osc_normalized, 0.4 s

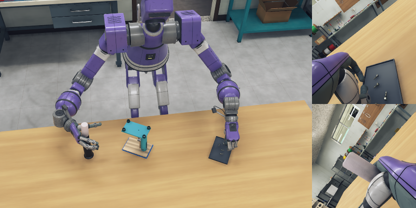R 521 -321 161, 17 98 0, 98 -17 0, 96, tips 15 -13 123, 21 104 125, 4 106 125, -13 107 122. L 590 304 27, 16 -2 -99, -98 11 -16, 2, tips 18 -34 106, 19 -59 108, 7 -44 74, -10 -40 66. Base. Camera 1502 -246 1362, -68 13 -72, 17 99 3

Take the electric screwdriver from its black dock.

[0.004, 0.025, -0.002, 0.000, 0.000, 0.000, -1.00, 0.000, 0.000, 0.000, -0.001, -0.008, 0.002, 0.000, 0.000, 0.000, 0.000, 0.000, 0.000, 0.000, 0.000, 0.000, 0.000, 0.000, 0.000, 0.95, 0.000, 0.000, 0.000, 0.000, 0.000, 0.000, 0.000, 0.000, 0.000, 0.000, 0.000, 0.000, 0.000, 0.000, 0.000]
